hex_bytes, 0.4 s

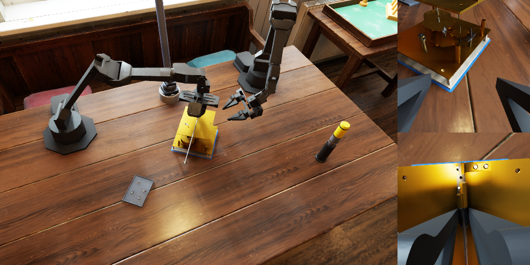R 64 874 778, 4 100 -2, 98 -4 -21, 9. L 194 919 836, -82 51 -25, -29 1 96, 60. Camera 1001, 6 78 62, 100 -7 0

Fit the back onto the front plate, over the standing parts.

7F37FA8348007F5802FFF7FE7FB8018008087F818E
